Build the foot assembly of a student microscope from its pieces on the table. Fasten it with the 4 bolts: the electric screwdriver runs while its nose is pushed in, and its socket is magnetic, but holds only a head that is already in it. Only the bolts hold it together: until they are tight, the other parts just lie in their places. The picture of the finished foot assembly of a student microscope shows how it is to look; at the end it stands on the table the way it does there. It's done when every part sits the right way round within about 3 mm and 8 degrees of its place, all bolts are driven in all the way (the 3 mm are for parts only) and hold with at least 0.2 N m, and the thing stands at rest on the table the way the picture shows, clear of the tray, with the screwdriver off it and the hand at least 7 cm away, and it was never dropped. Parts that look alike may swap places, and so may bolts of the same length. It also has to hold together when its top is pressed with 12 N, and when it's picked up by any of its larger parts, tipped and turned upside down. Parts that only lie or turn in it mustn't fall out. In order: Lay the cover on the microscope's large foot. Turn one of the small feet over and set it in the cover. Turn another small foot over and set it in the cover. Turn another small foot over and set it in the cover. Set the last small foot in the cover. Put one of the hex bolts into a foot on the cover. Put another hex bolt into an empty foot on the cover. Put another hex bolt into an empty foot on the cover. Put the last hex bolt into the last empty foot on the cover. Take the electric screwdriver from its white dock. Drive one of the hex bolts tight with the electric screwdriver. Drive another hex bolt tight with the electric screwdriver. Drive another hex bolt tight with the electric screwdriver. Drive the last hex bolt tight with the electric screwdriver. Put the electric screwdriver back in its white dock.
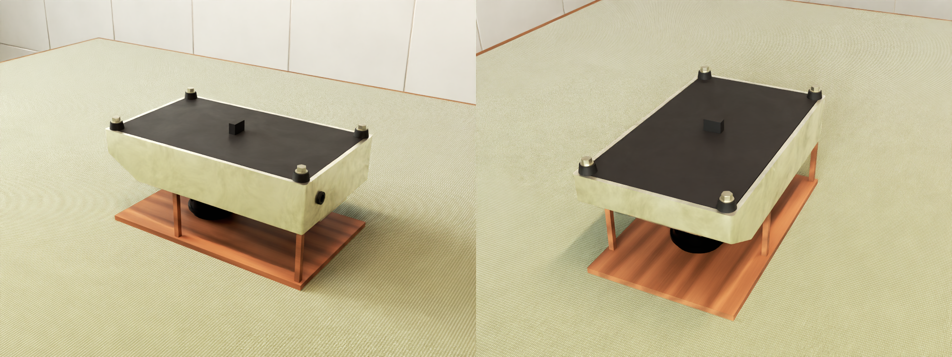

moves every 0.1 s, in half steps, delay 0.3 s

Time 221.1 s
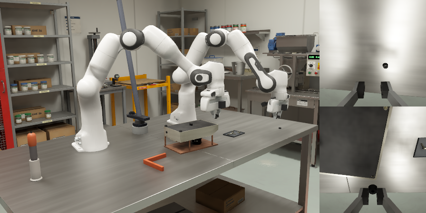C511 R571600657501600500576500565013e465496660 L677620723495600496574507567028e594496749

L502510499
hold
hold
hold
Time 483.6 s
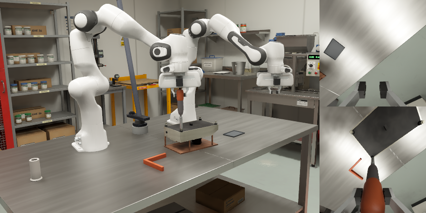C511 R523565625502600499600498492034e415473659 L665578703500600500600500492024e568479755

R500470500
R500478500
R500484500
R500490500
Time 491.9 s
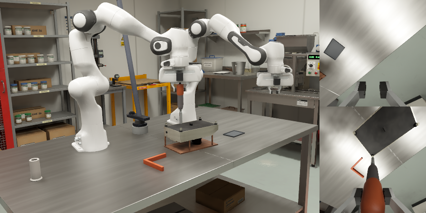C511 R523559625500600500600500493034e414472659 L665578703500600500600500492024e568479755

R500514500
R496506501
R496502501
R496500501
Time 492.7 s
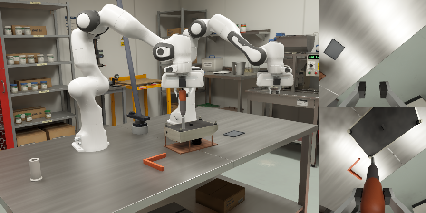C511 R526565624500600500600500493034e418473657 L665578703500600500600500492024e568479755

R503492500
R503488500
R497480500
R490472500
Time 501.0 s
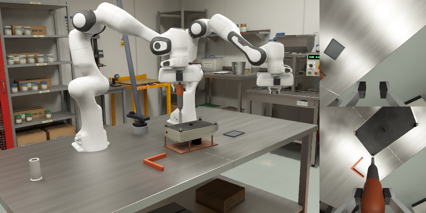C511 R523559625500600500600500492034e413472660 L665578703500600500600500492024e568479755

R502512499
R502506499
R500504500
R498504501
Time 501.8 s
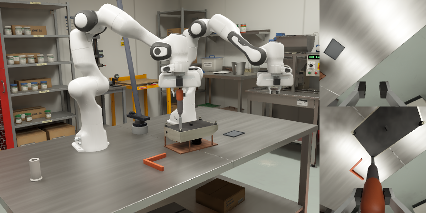C511 R522565626500600500600500492034e415473659 L665578703500600500600500492024e568479755

hold
hold
hold
hold
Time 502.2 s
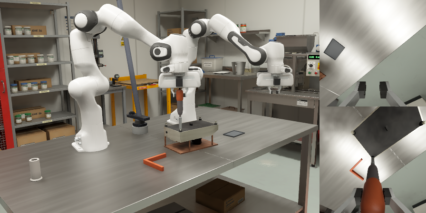C511 R522565626500600500600500492034e415473659 L665578703500600500600500492024e568479755

hold
hold
R500502500
R500506500
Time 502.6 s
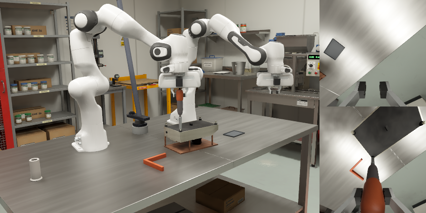C511 R522565626500600500600500492034e415473659 L665578703500600500600500492024e568479755

R500508500
R500510500
R500510500
hold
R498510501
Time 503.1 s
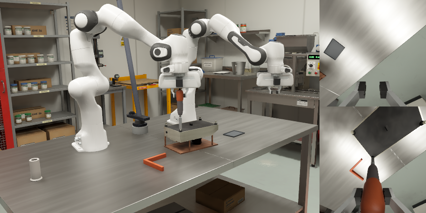C511 R523566626500600500600500492034e415473659 L665578703500600500600500492024e568479755

hold
R497510500
R499510498
hold
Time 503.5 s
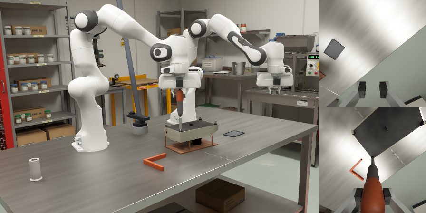C511 R523566626500600500600500492034e416473659 L665578703500600500600500492024e568479755

R500510500
R498512501
hold
hold
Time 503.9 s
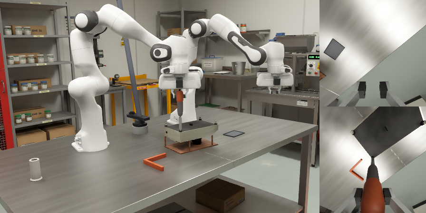C511 R523567625500600500600500493034e416473659 L665578703500600500600500492024e568479755

hold
R500512500
hold
hold
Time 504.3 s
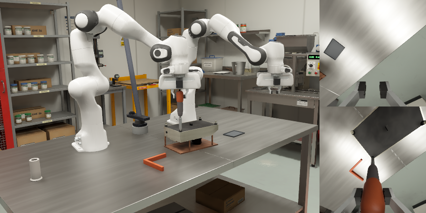C511 R523567626500600500600500493034e416473659 L665578703500600500600500492024e568479755

hold
R497510500
hold
hold
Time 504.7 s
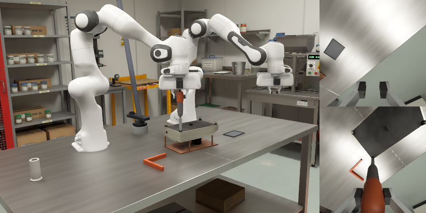C511 R523567625500600500600500493034e416473658 L665578703500600500600500492024e568479755

hold
hold
R498510501
hold
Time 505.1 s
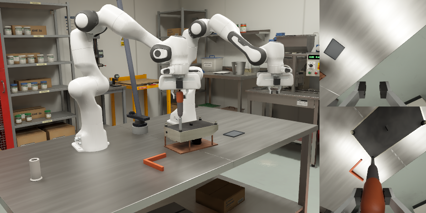C511 R523567625500600500600500493034e416473658 L665578703500600500600500492024e568479755

R498512501
hold
hold
R499512498
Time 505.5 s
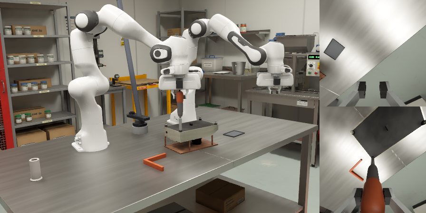C511 R523568626500600500600500493034e416473658 L665578703500600500600500492024e568479755

hold
hold
R498512501
hold
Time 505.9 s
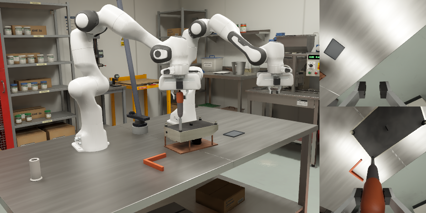C511 R523568625500600500600500493034e416473658 L665578703500600500600500492024e568479755

hold
hold
hold
R497514500
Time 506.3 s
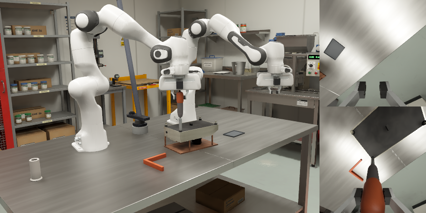C511 R523568626500600500600500493034e417473658 L665578703500600500600500492024e568479755

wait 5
Re506500505
hold
hold
hold
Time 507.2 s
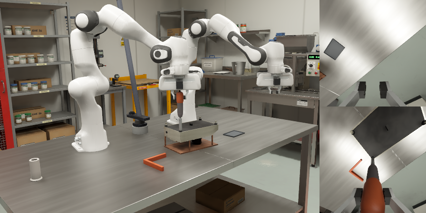C511 R523568626500600500600500493034e416473658 L665578703500600500600500492024e568479755

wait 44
R497512500
R497508500
R497502500
R497490500
R498480501
R501470502
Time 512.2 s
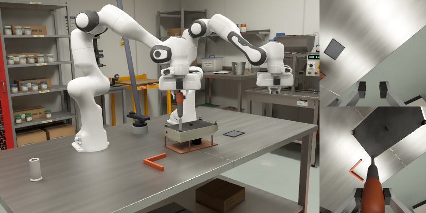C511 R523568625500600500600500493034e417473659 L665578703500600500600500492024e568479755

R509460506
R523458515
R540462525
R560468536
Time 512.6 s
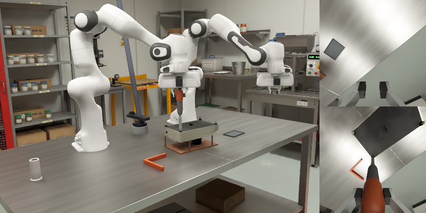C511 R522565626501600500600499492034e415473660 L665578703500600500600500492024e568479755

R575476543500498500500
R585484550
R588490555
R588496555500498500500
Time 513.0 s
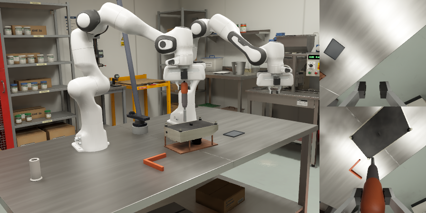C511 R530557631500600500600500492034e418473659 L665578703500600500600500492024e568479755

R590502554
R587508553
R580510551500498497500
R571512548
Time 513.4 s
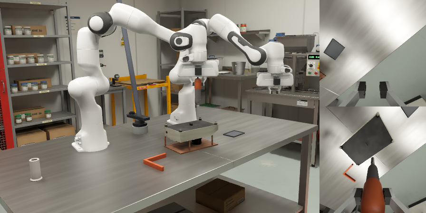C511 R549554642500600499600500493034e432476654 L665578703500600500600500492024e568479755

R560514539
R541512527
R525506514
R512502506
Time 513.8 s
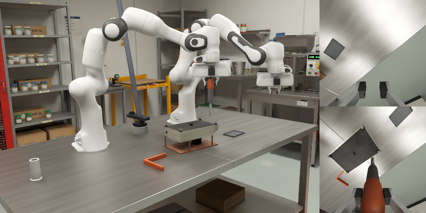C511 R565556653500600500600500494034e447483650 L665578703500600500600500492024e568479755

hold
hold
hold
hold
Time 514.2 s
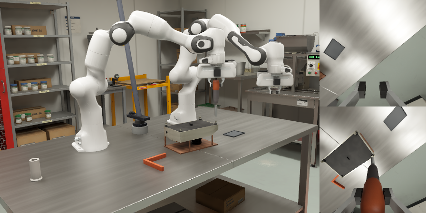C511 R572558657500600500600500495034e453487650 L665578703500600500600500492024e568479755

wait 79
R498502501
R497510500
R499516498
R500520497
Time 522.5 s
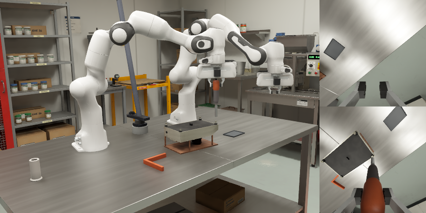C511 R572558657500600500600500495034e453487649 L665578703500600500600500492024e568479755

R500518500
R500514500
R500508500
R500504500
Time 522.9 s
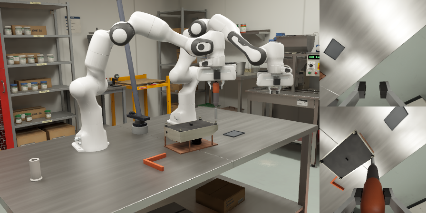C511 R572562656500600500600500494034e454487649 L665578703500600500600500492024e568479755

R500502500
R500502500
R498504501
hold
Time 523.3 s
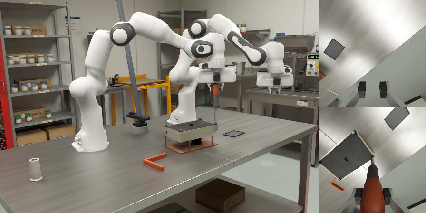C511 R572564656500600500600500495034e454488649 L665578703500600500600500492024e568479755

R500502500
hold
hold
hold
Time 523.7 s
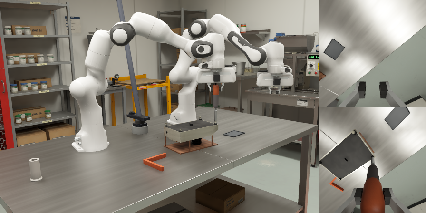C511 R571564657500600499600500495034e454488649 L665578703500600500600500492024e568479755

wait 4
R500500500
R500494500
R500484500502498499500
R502474499
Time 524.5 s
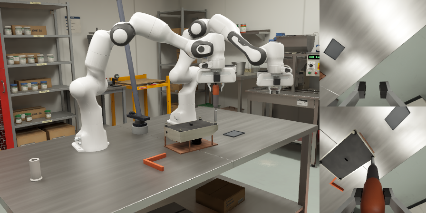C511 R571564656500600500600500495034e454488649 L665578703500600500600500492024e568479755

R502468499500496500500
R502470499
R500476500500498500500
R500484500
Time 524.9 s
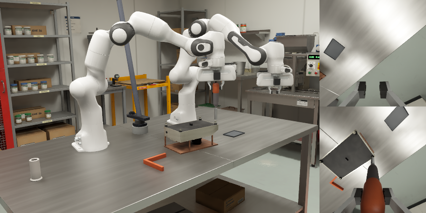C511 R571561656500600500600500496034e454487649 L665578703500600500600500492024e568479755

hold
hold
hold
hold
